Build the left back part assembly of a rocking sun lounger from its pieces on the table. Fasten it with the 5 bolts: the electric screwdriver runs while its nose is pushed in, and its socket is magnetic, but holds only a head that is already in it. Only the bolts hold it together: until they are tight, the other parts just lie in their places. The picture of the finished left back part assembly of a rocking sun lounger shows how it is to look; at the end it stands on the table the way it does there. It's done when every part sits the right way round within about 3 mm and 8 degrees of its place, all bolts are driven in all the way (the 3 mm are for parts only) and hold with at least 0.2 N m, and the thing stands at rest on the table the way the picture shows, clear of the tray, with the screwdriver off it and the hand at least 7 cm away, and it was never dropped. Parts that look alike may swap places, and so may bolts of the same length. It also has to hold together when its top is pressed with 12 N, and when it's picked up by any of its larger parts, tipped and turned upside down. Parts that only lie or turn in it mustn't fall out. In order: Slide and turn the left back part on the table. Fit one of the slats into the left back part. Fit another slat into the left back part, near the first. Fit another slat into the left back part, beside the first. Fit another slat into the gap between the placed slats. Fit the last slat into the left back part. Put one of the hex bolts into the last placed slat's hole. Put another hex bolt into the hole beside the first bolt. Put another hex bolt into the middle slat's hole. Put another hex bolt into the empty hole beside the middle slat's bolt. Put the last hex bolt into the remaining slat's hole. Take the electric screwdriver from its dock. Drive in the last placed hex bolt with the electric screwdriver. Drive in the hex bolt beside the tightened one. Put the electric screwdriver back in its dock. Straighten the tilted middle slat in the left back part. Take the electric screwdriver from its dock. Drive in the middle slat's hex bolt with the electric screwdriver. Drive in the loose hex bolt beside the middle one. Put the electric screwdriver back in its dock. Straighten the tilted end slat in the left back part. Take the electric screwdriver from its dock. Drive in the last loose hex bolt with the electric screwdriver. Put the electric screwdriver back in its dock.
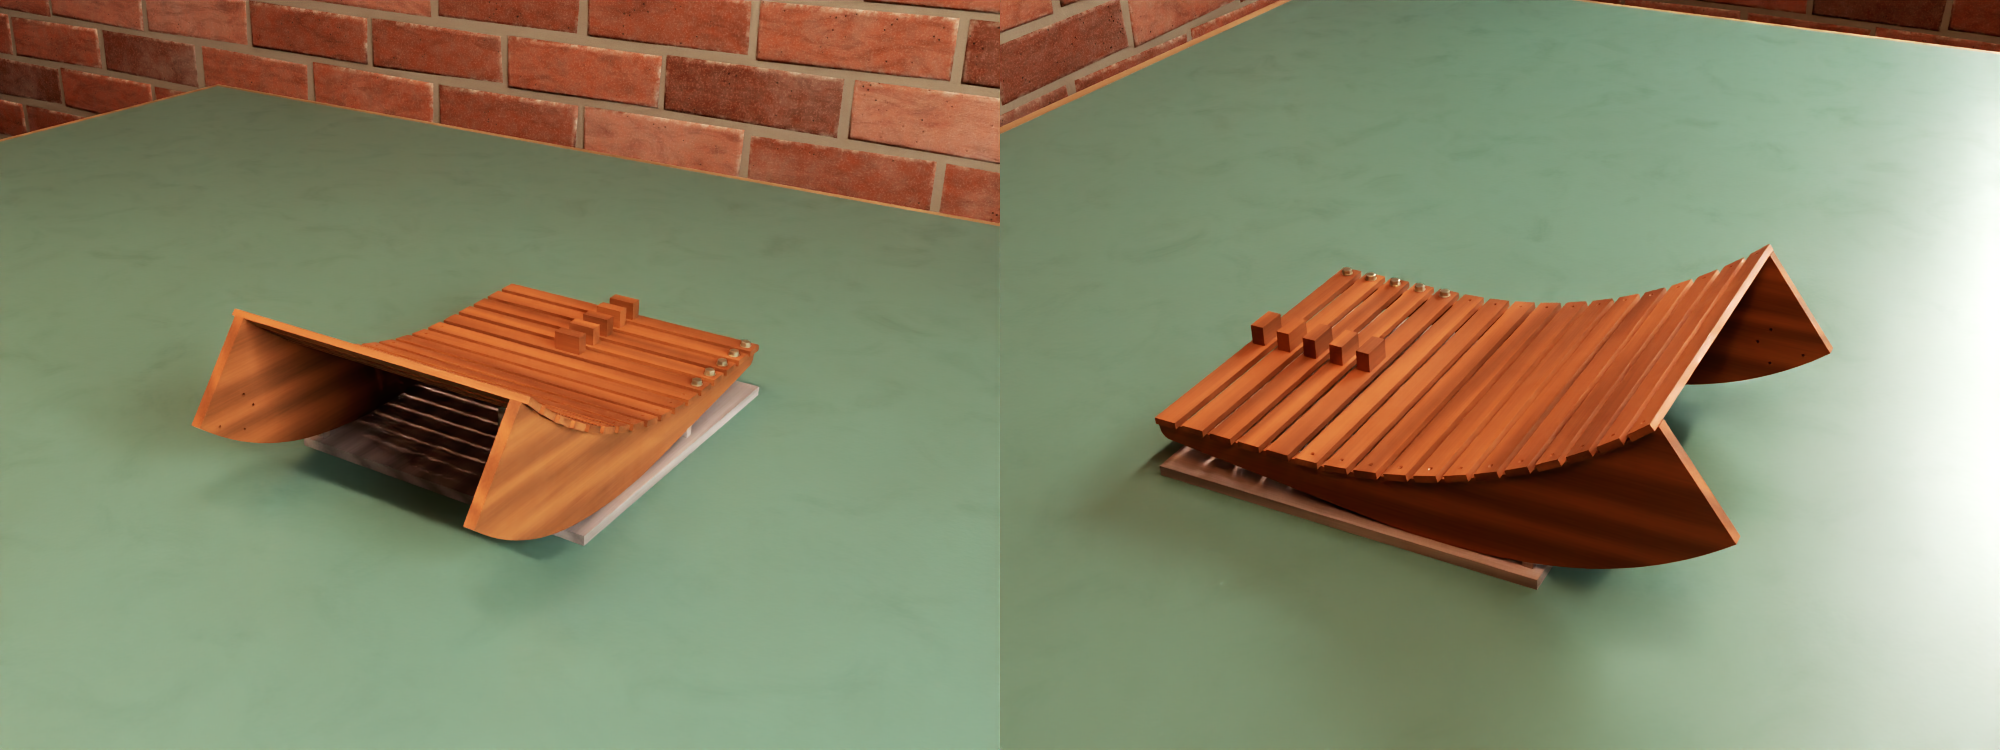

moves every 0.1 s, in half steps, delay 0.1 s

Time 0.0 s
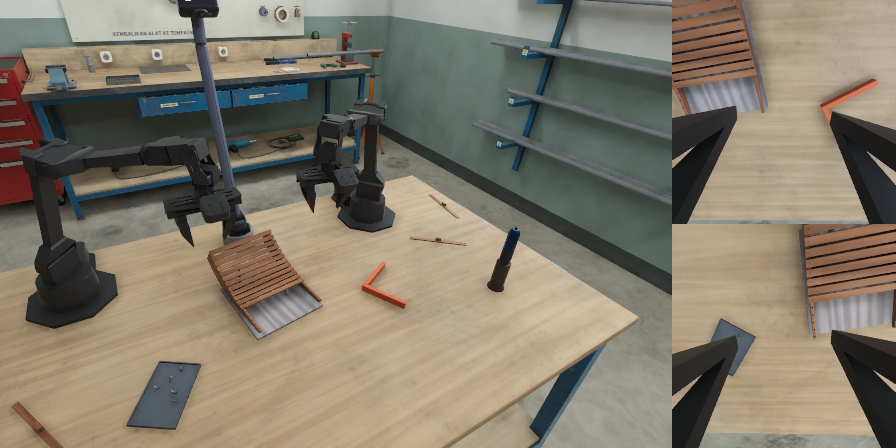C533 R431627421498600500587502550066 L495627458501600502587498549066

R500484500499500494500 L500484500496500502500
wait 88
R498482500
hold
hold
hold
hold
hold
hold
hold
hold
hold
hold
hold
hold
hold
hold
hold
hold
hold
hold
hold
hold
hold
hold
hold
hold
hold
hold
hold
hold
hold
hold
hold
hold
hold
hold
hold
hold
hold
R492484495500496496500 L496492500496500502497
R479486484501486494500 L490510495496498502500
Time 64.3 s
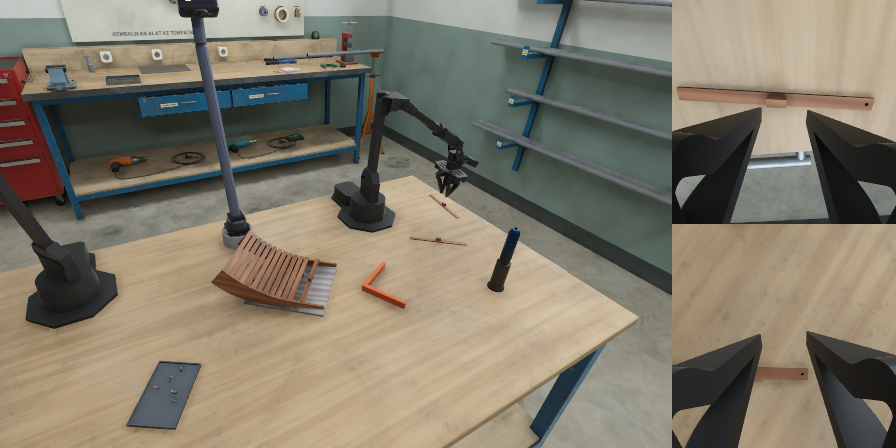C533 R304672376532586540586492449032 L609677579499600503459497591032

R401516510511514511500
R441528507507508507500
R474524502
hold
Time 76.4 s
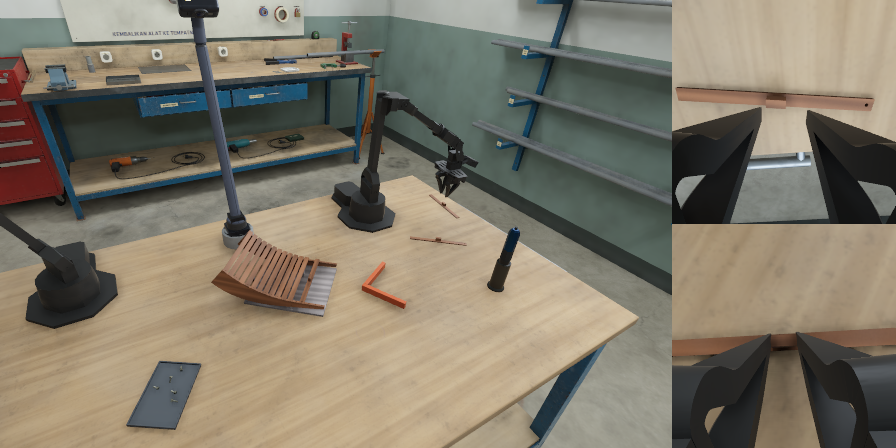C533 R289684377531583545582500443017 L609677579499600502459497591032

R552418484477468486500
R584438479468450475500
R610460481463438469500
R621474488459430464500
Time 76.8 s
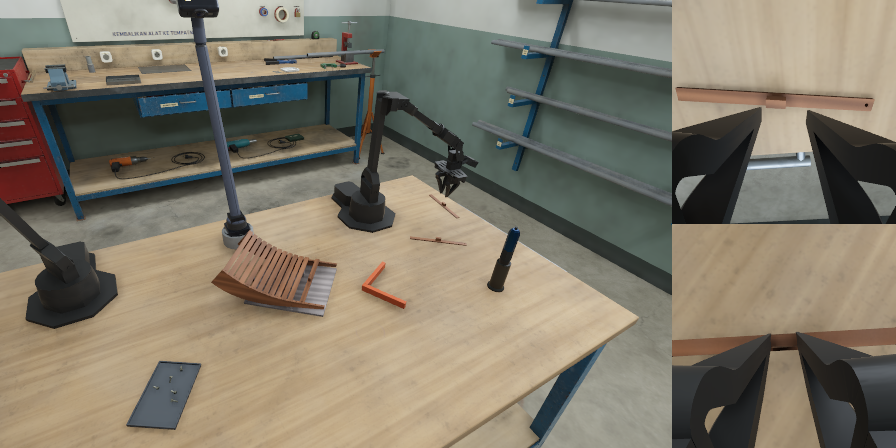C533 R295675376532585542589489455017 L609677579499600502459497591032

R623478494457430464500
R620478500455430466500
R616478502455430466500
R612478499455430468500
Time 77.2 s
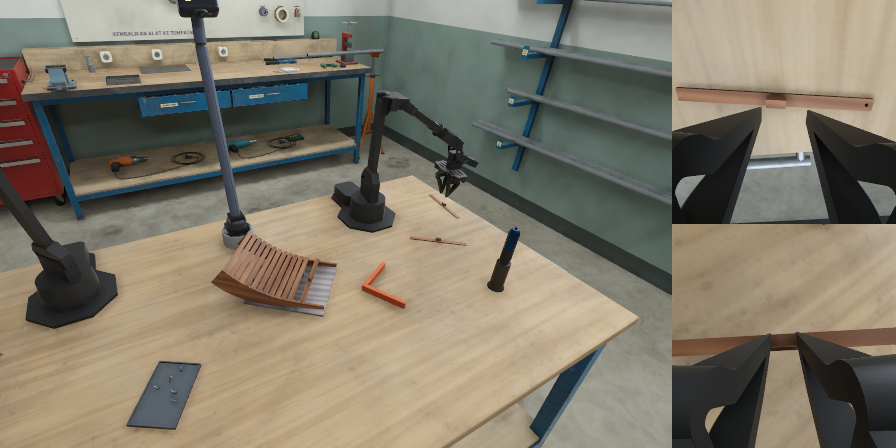C533 R315672375535586536593462502017 L609677579499600502459497591032

R610480499455428468500
R610482503452428470500
R610482505452428470500
R610480509452428472500
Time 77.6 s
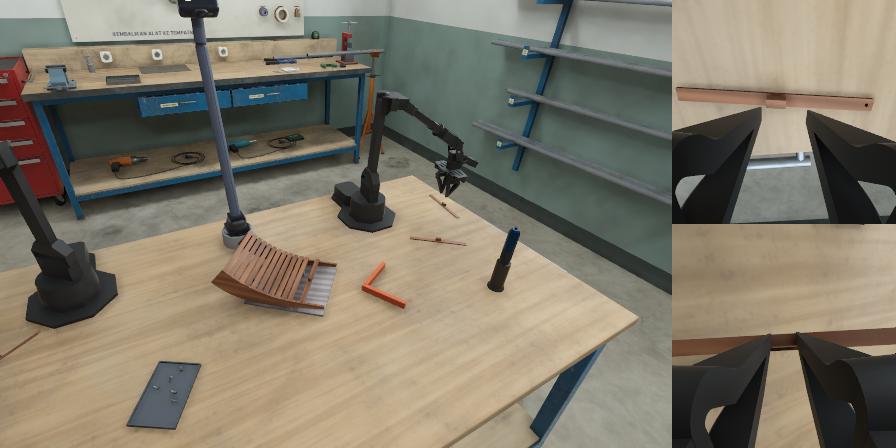C533 R332670376537587531575452546017 L609677579499600502459497591032

R609482511452428472500
R611484513452428474500
R609486517452428474500
R609488521452426476500
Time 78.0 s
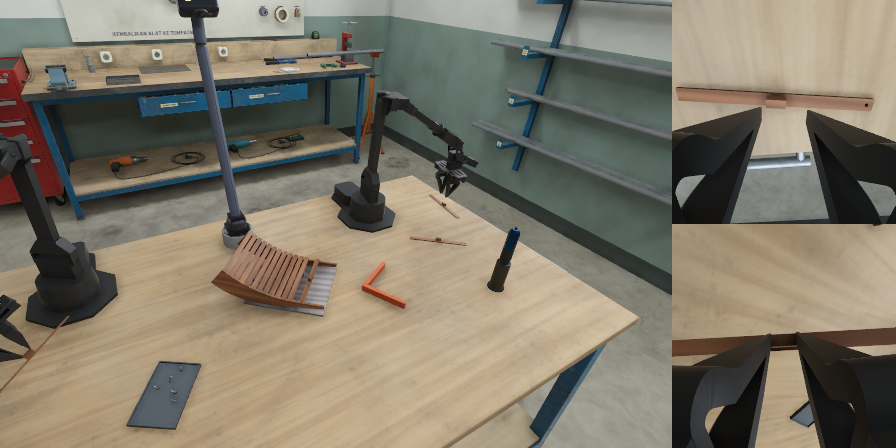C533 R349669379540588525541458581017 L609677579499600502459497591032

R606488525452426476500
R608486527452426478500
R608486531452426478500
R607486535452426478500
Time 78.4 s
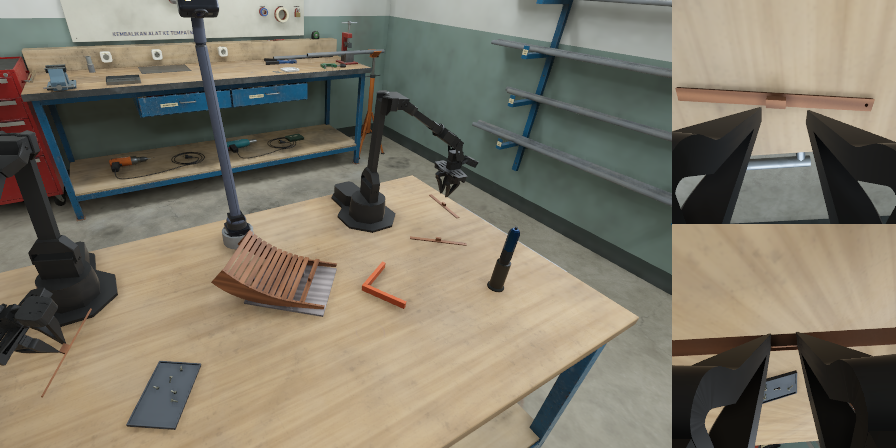C533 R363669382542588521504475597017 L609677579499600502459497591032

R609486539452426480500
R611486541452426480500
R613488544451424482500
R615488544451424482500
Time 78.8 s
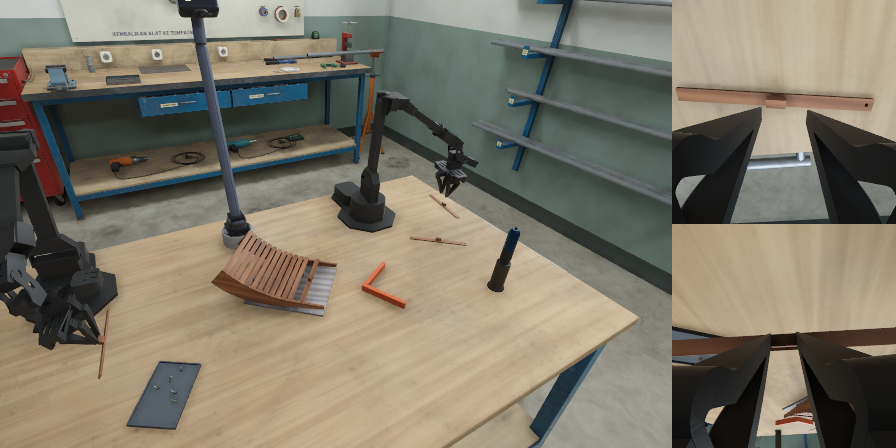C533 R379668388544588517463501593017 L609677579499600502459497591032

R616490548451424484500
R618490550451424484500
R624488555451424484500
R627486559449424484500
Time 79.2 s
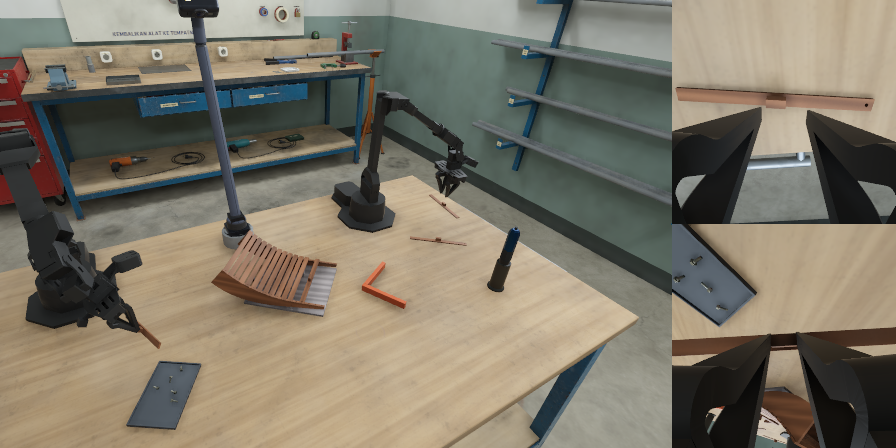C533 R396668397545588514429525566017 L609677579499600502459497591032

R629482563449424484500
R631480565449424486500
R635480568449426486500
R639482568449426486500
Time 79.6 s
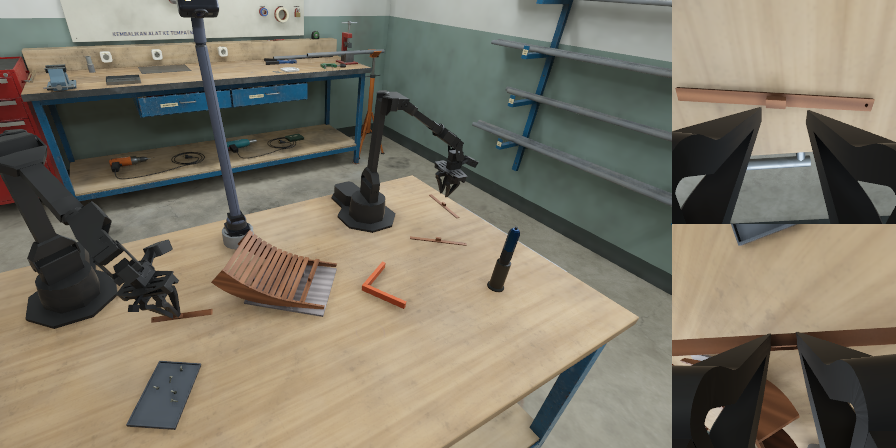C533 R414668407546588510413543523017 L609677579499600502459497591032

R642482572449426486500
R646480573451428488500
R646478575453432488500
R646476577453434490500
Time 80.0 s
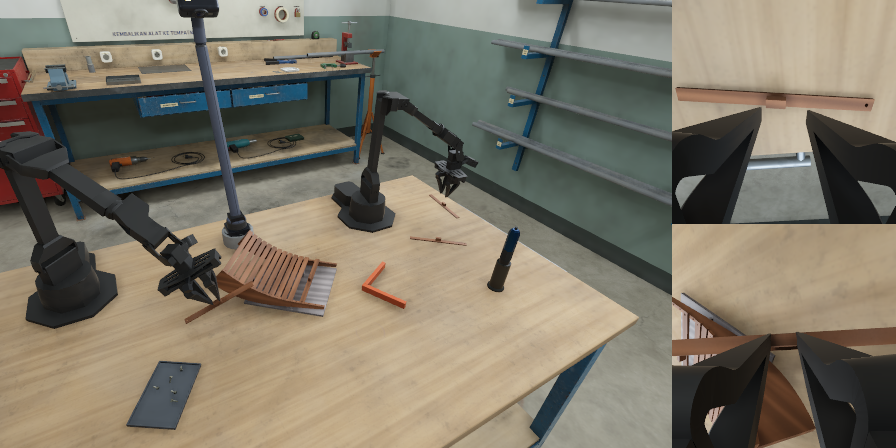C533 R433668419547588506415547476017 L609677579499600502459497591032

R644476576455438490500
R642478576457440490500
R640480576458442492500
R638480576458444492500
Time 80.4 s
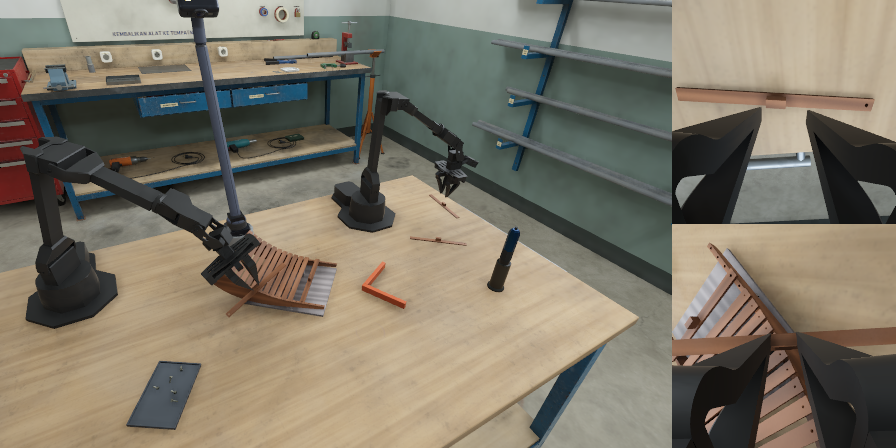C533 R457667433548588501434538435017 L609677579499600502459497591032

R638476574458446492500
R639472570458446492500
R639468564458448492500
R636466556460450495500
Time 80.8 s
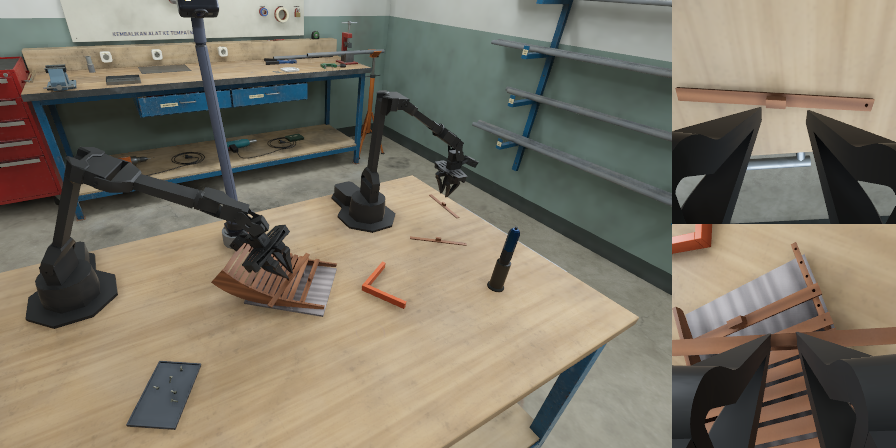C533 R474668443549587497454523414017 L609677579499600502459497591032

R611478543468460495500
R574500530478474494500
R541508519488486495500
hold
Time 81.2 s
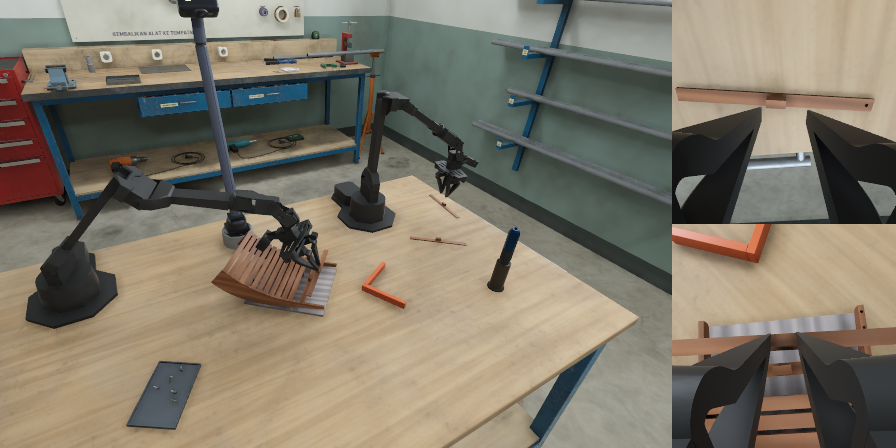C533 R491669450550586493476506403017 L609677579499600502459497591032

R515482507
hold
hold
hold
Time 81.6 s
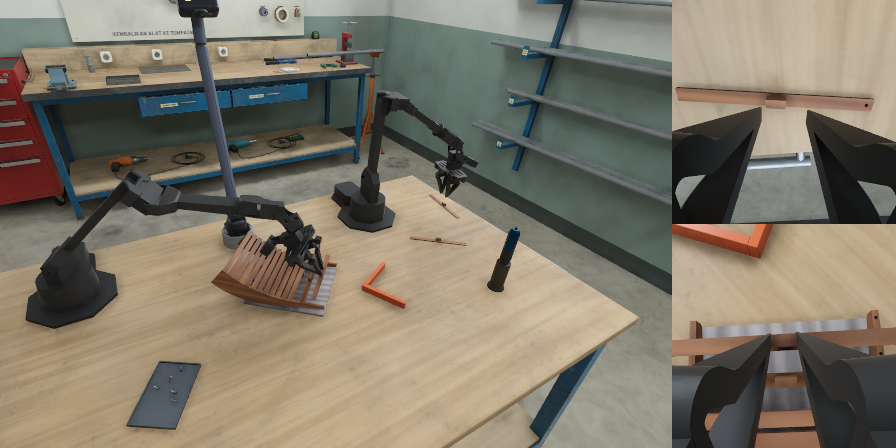C533 R492672451550586492477504403017 L609677579499600502459497591032

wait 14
R510472505
R510488503
R508504499501500494500
R506514497500502496500
R504516496
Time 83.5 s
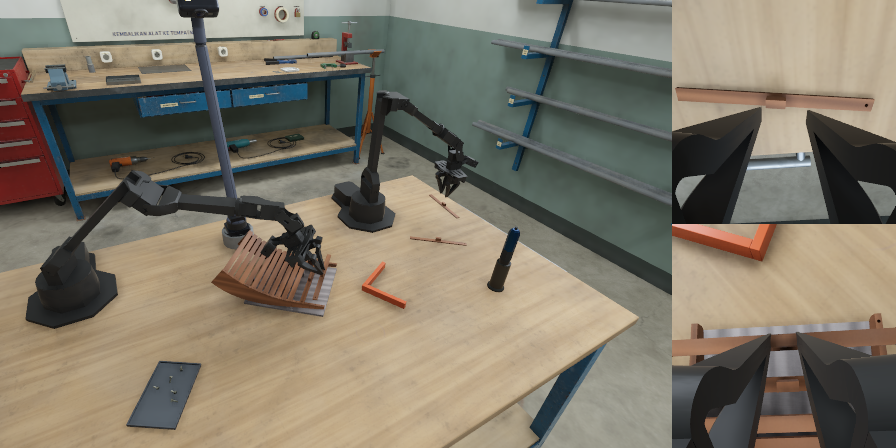C533 R493674451551586492478505403017 L609677579499600502459497591032

R504506496500502496500
R506500497
R504496498
R504496498
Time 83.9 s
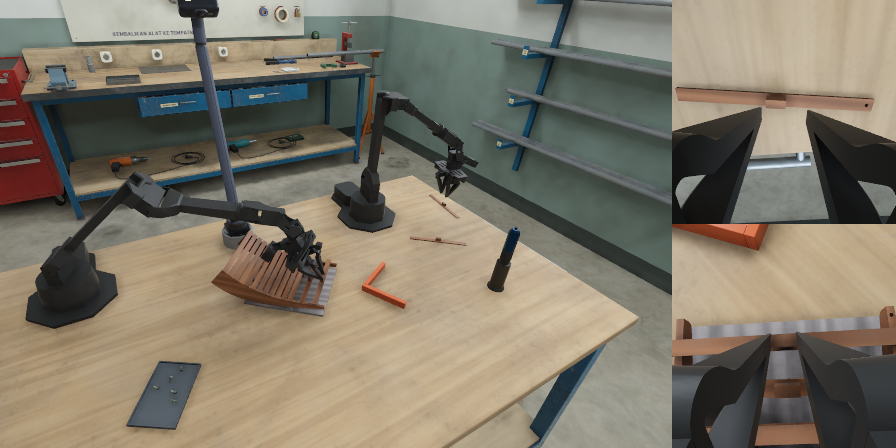C533 R493677451551586492477505403017 L609677579499600502459497591032

R504494498500502498500
hold
R504488498
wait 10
R504488498500500498515
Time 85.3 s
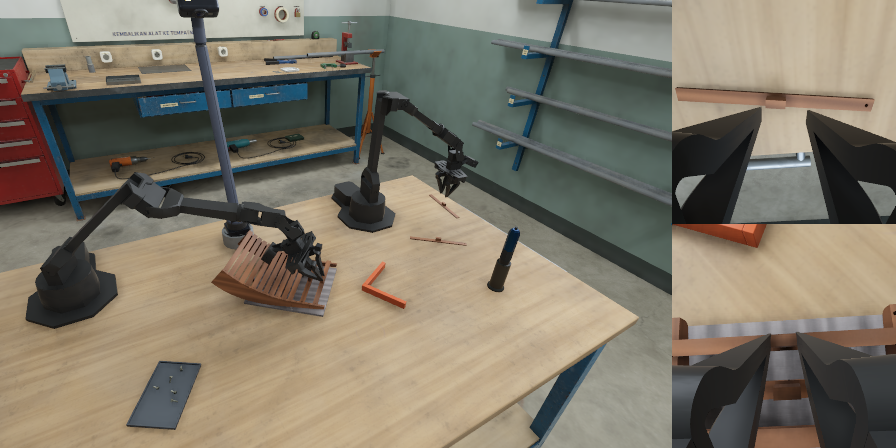C533 R493678451551586492477504403017 L609677579499600502459497591032

R504488498500500498513
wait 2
R508462499501500492500
R512422501501500488500
R506388497503502486500
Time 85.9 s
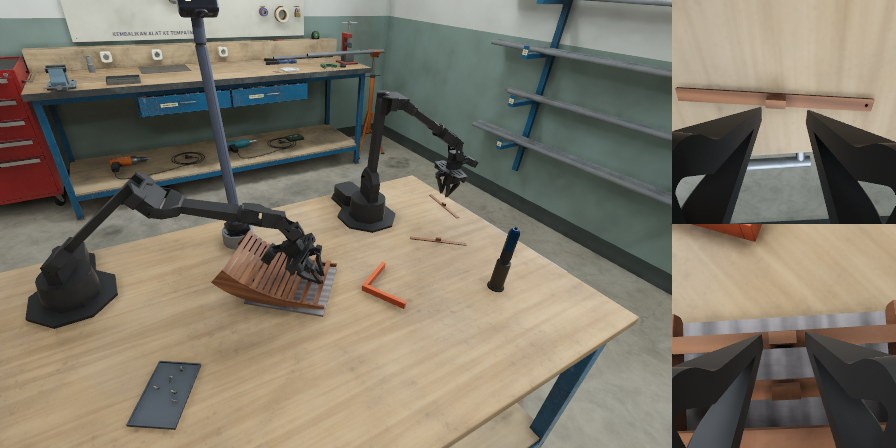C533 R493679450550586492477504403030 L609677579499600502459497591032

R489372485509512487500
R469368467519524486500
R435398440531542489500
R407436416541556491500
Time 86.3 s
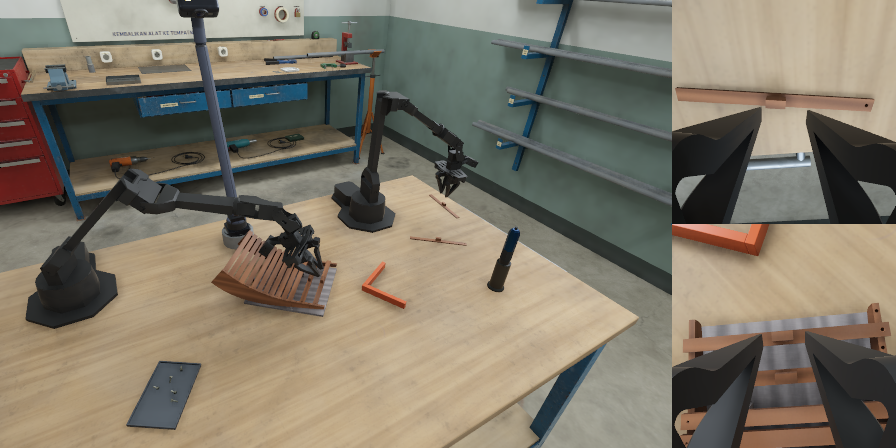C533 R491671450550586493473508404030 L609677579499600502459497591032

R392458403545566494500
R384466400547572494500
R380470404547574496500
R381472408547574496500
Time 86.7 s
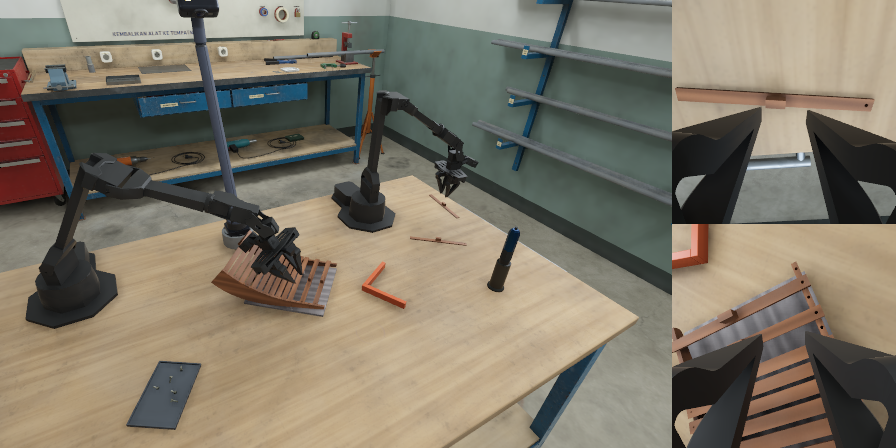C533 R475668437547588496443527422030 L609677579499600502459497591032

R383476410546574498500
R385478410546576498500
R385478410546578500500
R387476412546580500500
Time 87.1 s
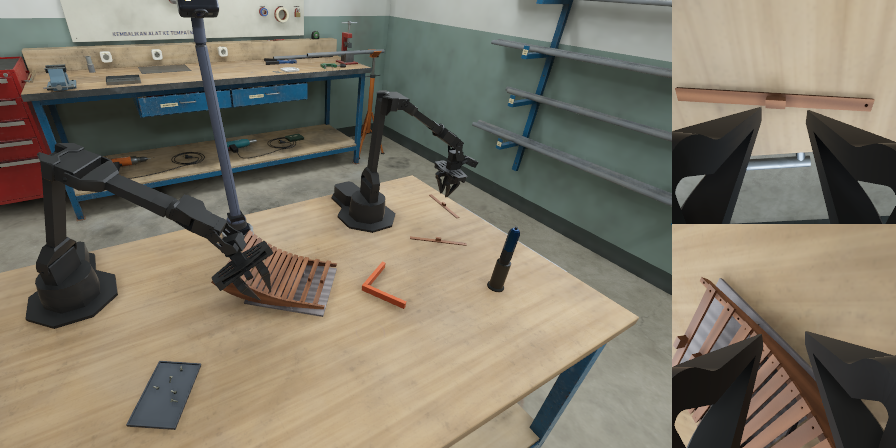C533 R456669423544590500418540459030 L609677579499600502459497591032

R391476414544580502500
R394476419542580502504
R398476421542580504500
R400476423540580503500
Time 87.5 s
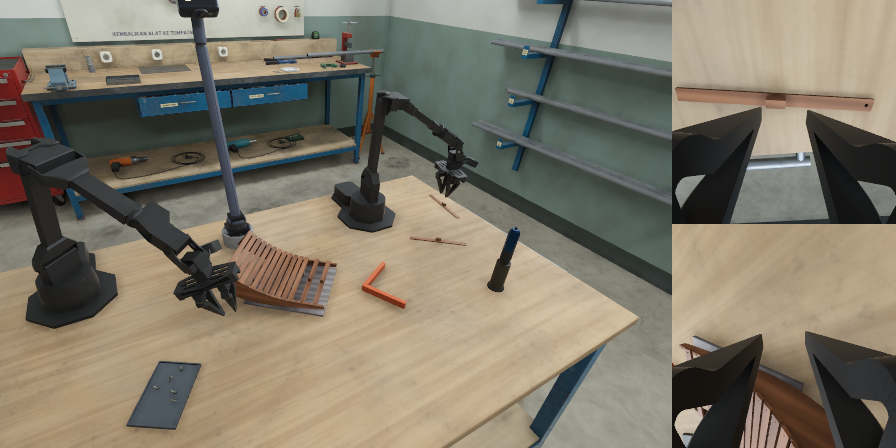C533 R438669409540591504409540508030 L609677579499600502459497591032

R402476423540580505500
R402478423538582507500
R402480425538582507500
R402482427535582509500
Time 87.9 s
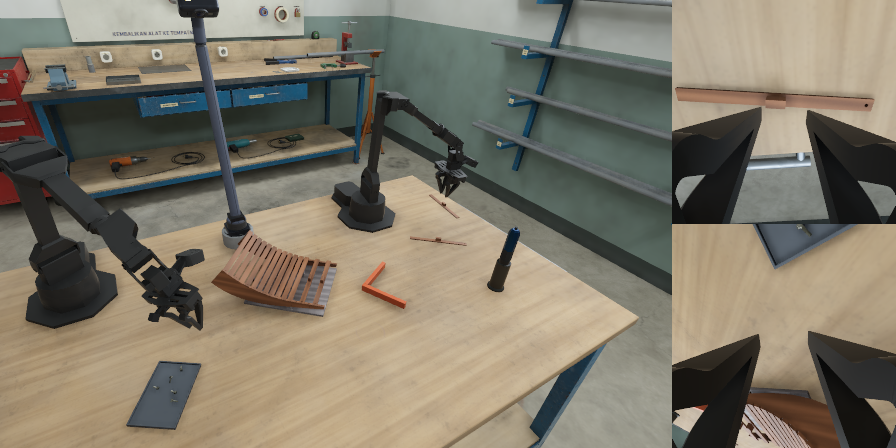C533 R421669395537593508424525560034 L609677579499600502459497591032

R402482427535580509503
R402484425535580509500
R402490423533582511496
R400494419533582513500
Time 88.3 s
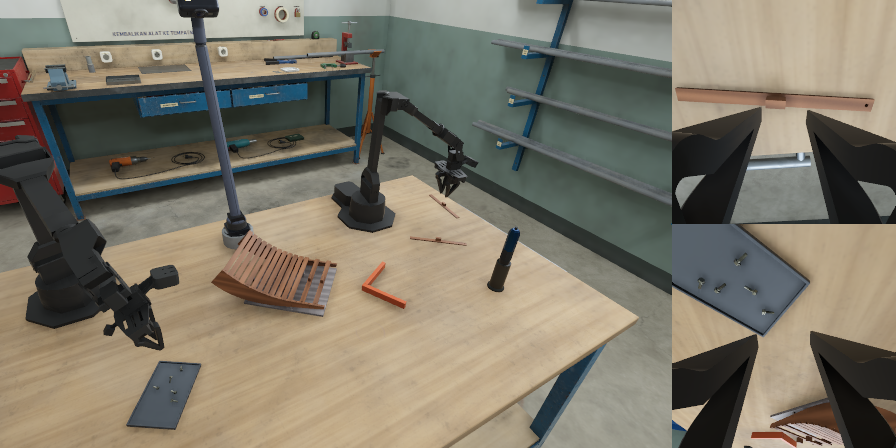C533 R408669385534594511452507587037 L609677579499600502459497591032

R400496419531582515500
R399498417531580515500
R399498413529582516500
R399498415529582516500
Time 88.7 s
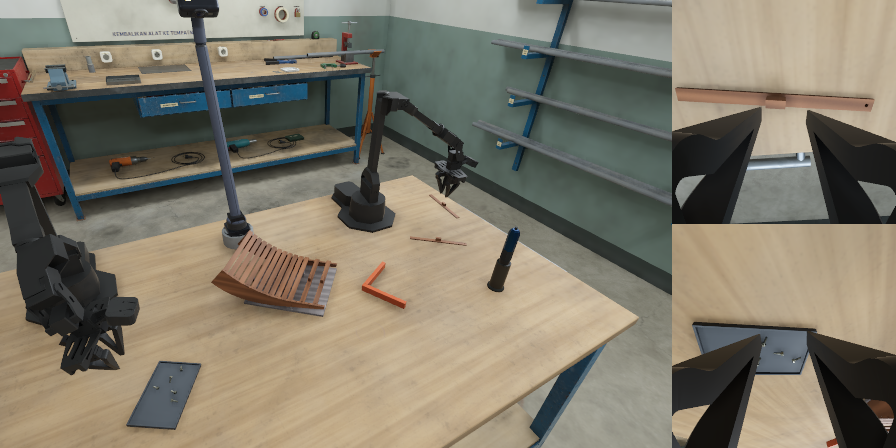C533 R392670374530594514495486599032 L609677579499600502459497591032

R397498415527582518500
R397496415527580518500
R393494415524580520500
R389494412524580520500
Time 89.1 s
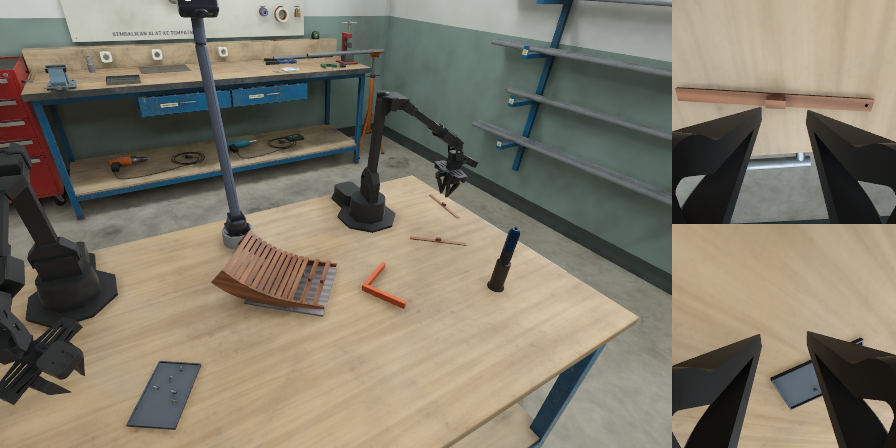C533 R374672360526595518546471584032 L609677579499600502459497591032

R385496410524582522500
R382496406522582524500
R380496402522582526500
R380494400520580526500
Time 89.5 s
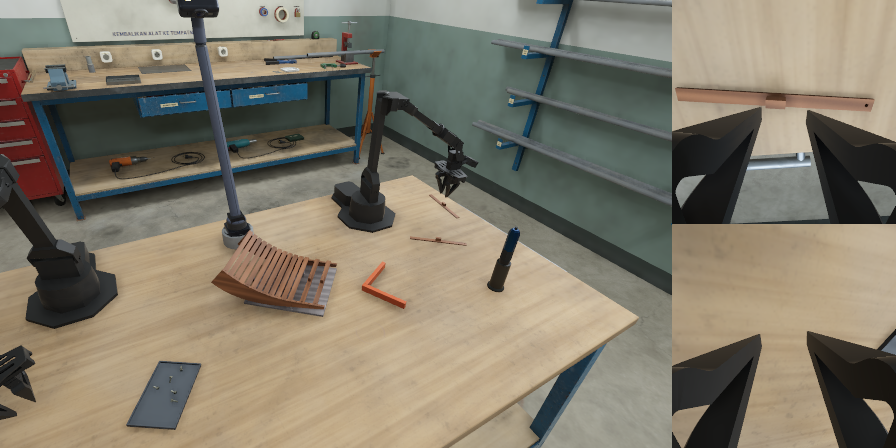C533 R359673349523595521578469555032 L609677579499600502459497591032

R378492401520578526500
R376488401518578528500
R376486403518576528500
R378486403516574527500
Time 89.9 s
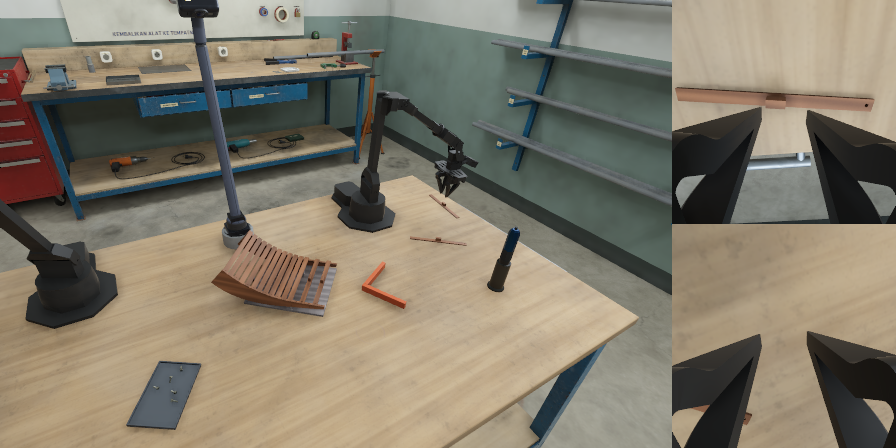C533 R338674332518595525598480506032 L609677579499600502459497591032

R379488408514570527500
R392494421512562525500
R420512447508544519500
R450522472
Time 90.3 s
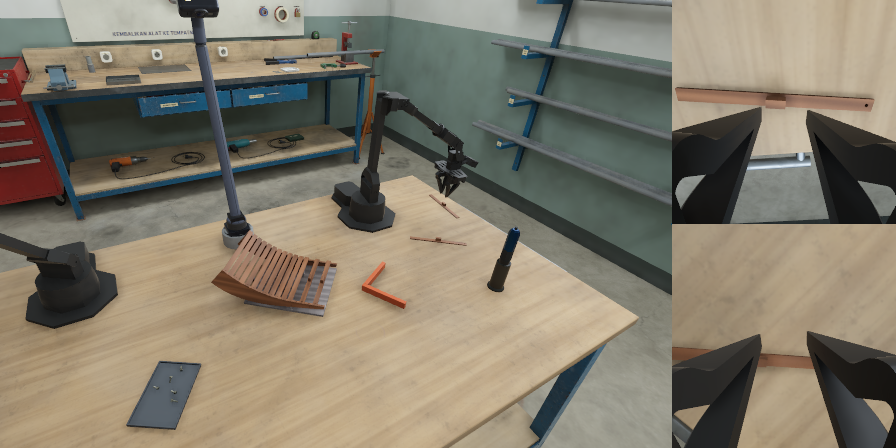C533 R321675319514595529594496467032 L609677579499600502459497591032

R477516486
hold
hold
R495486492
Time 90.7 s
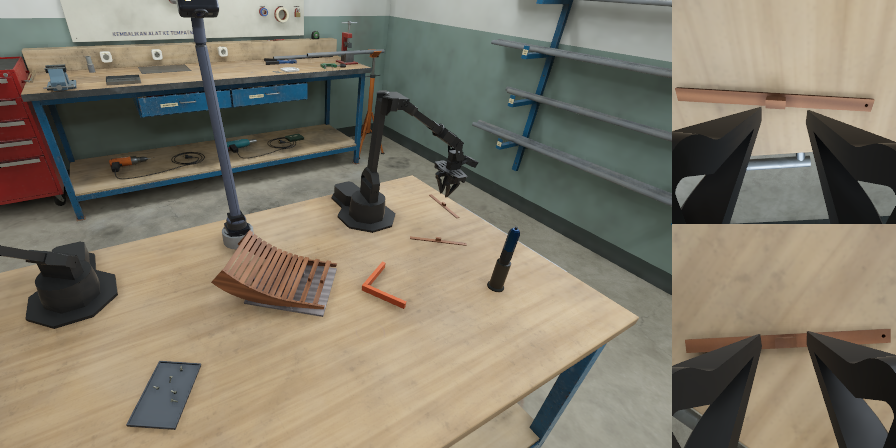C533 R317679318514594531592499462032 L609677579499600502459497591032

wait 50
R497484492496502502500
hold
hold
hold
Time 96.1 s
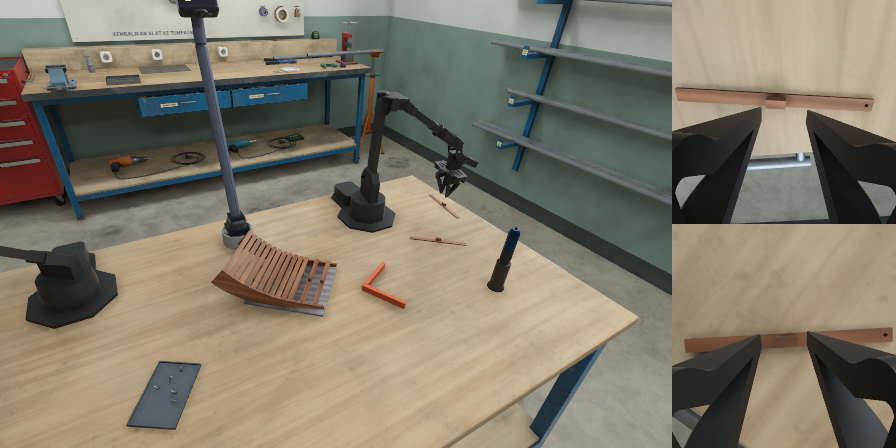C533 R317680318513594531592499461032 L609677579499600502459497591032

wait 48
R501492492
R505506492494500501500
R507518493
R508528495496498500500
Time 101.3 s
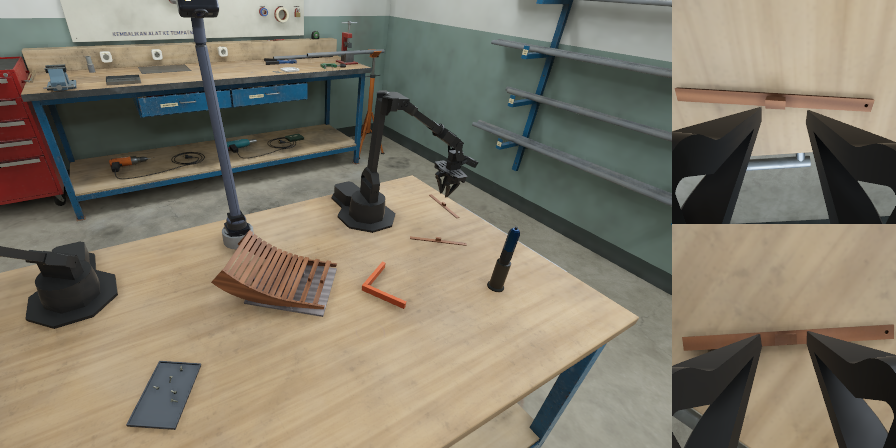C533 R317681317513595529592499461032 L609677579499600502459497591032

R508524497
hold
hold
hold
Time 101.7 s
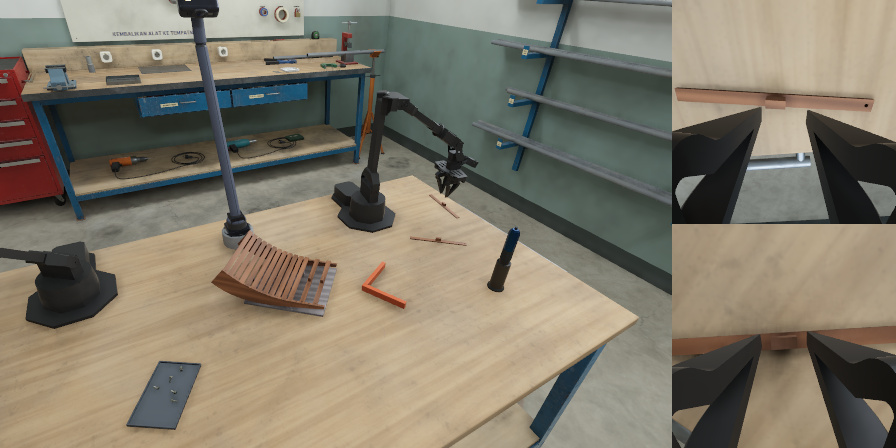C533 R317685317513595529592499461032 L609677579499600502459497591032

hold
R506492497498498500468
hold
hold
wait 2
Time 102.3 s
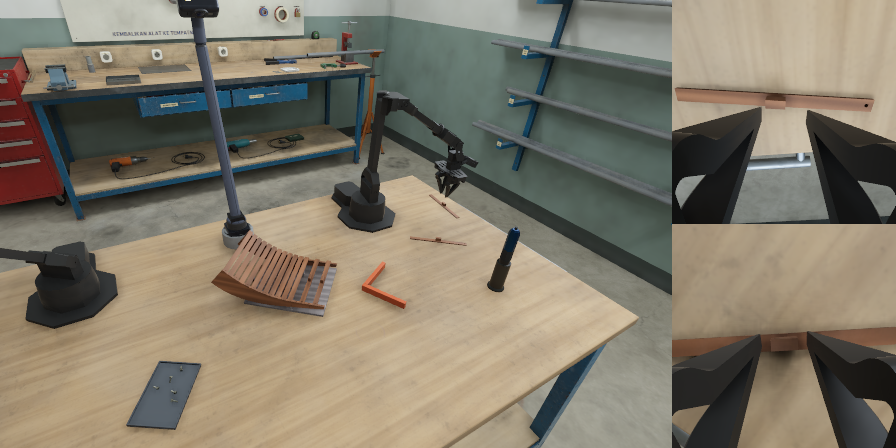C533 R317686317513595530592499461031 L609677579499600502459497591032

hold
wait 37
R506486495
R503460492494498501500
R501426488490500501500
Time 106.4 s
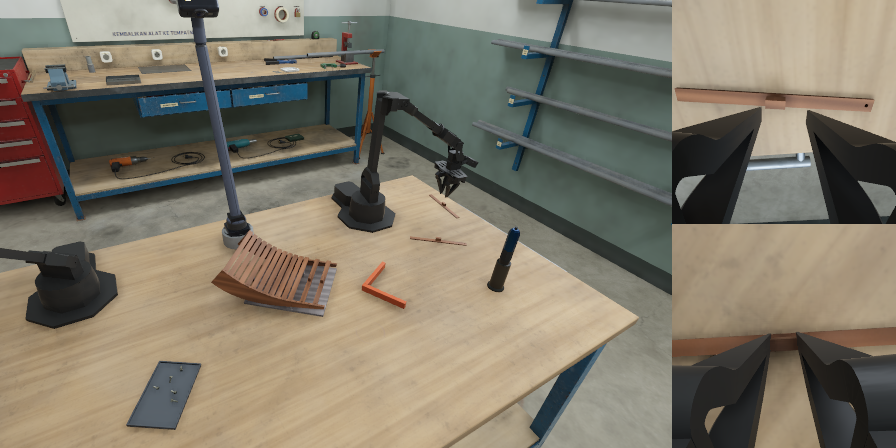C533 R317686317513594530592499461017 L609677579499600502459497591032

R511396485486492499500
R530374480480480494500
R570386484477460488500
R611414489475440482500
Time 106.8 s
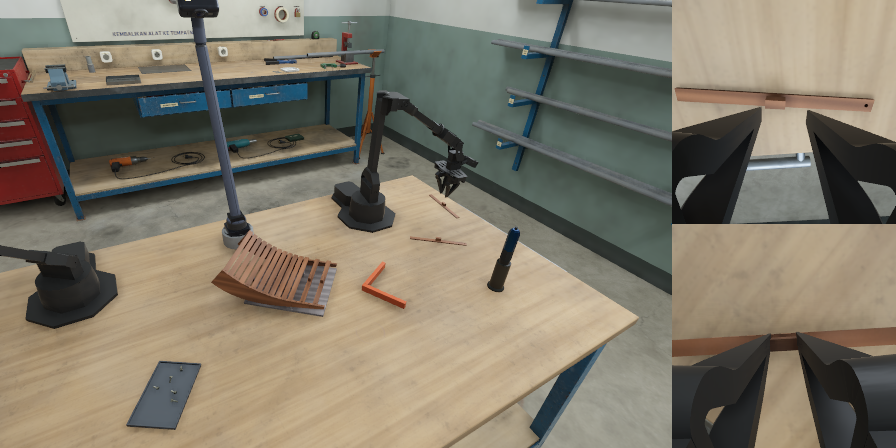C533 R319678317514595529594497466017 L609677579499600502459497591032

R645440490474424478500
R661454494474418476500
R663460494474416476500
R657462495472416476500
